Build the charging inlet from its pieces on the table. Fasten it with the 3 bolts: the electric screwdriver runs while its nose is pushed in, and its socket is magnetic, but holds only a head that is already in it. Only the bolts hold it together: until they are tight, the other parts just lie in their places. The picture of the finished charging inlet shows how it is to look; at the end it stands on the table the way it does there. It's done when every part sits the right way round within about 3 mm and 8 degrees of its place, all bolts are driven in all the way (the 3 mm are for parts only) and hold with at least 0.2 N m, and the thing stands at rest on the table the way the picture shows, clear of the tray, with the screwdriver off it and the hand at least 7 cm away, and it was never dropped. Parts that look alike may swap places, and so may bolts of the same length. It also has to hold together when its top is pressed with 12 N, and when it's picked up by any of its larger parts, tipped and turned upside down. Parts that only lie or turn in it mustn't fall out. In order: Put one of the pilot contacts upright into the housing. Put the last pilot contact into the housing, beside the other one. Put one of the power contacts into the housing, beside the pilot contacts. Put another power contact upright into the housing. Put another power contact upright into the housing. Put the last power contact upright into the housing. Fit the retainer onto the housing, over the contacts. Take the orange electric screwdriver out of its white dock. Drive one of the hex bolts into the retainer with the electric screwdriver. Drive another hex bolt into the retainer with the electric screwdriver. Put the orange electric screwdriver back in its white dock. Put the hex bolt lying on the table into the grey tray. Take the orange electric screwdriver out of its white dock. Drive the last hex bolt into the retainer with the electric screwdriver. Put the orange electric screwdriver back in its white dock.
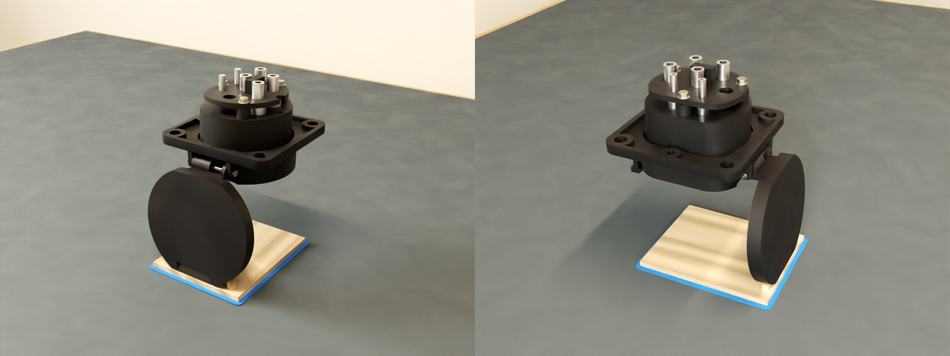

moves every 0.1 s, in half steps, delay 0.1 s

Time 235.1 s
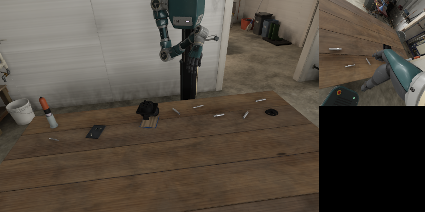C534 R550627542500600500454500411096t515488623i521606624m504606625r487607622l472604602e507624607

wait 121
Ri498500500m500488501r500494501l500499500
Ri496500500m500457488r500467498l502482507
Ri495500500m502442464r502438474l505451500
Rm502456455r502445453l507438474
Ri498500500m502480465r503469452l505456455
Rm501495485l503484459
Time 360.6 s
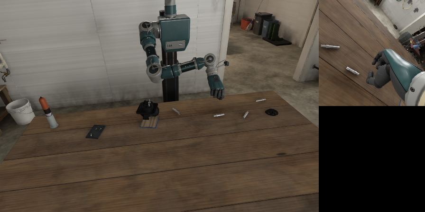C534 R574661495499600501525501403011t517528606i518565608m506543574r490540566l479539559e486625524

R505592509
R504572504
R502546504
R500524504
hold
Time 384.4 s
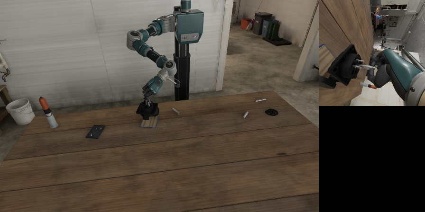C534 R469642485422563504488491401000t517536606i519556607m506545563r490543556l478542551e455583564

R501506506492500501500
R501508506
R504510504502500500500
R502510504506500499500
R502508502508500499500t502505498
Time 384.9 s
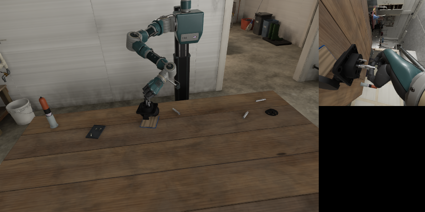C534 R469645486422563503488490401000t518536606i519556607m506545563r490543556l478542551e455584564

R502508502508500497500
R502508502507500495500
R502508502503500490500
R502508502501500488500
R502508502499498486500
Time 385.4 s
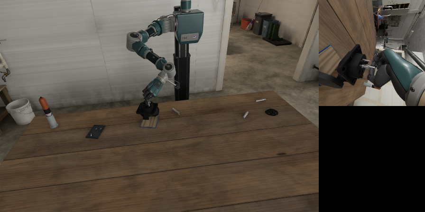C534 R469648486426567507487496401000t518536606i519556607m506545563r490543556l478542551e454585565

R502506502499498486500
R502508502501500486500
R502508502501500486500
R502508502501500486500
R502508504500500484500
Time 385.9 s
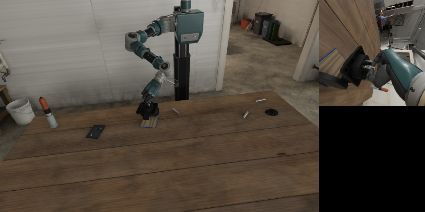C534 R469651486436576507487498401000t518536606i519556608m506545563r490543556l478542551e451586567

R502506502499500486500
R502506502501500488500
R502504502501498490500
Ri501494496
R502500504
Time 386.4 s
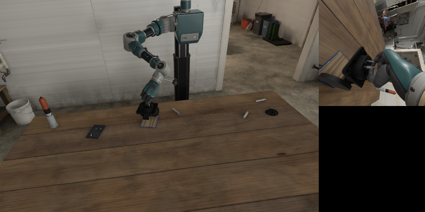C534 R469652486444582507488500401000t518536606i519556608m506545563r490543556l478542551e449586569

hold
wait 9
Rt500505498
hold
hold
hold
